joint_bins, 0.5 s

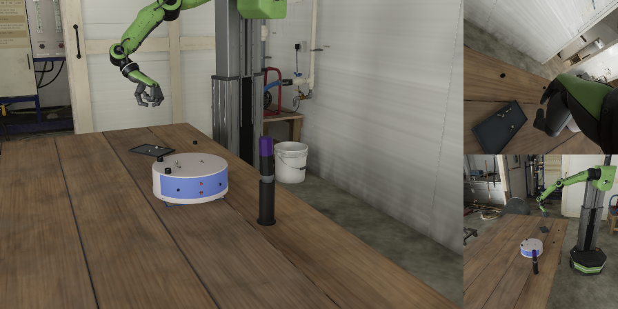R joints -54 65 33 70 31, 74 -668 164, 19 -16 -97, 83 55 7, 4, tips 18 33 106, 18 61 108, 6 43 74, -10 40 66. Torso joints 844. Base. Camera 1422 -1626 508, -66 68 -31, 72 70 -1

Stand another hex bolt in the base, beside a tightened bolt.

128 128 128 128 128 11 128 128 128 128 128 128 128 128 128 128 128 128 105 128 128 128
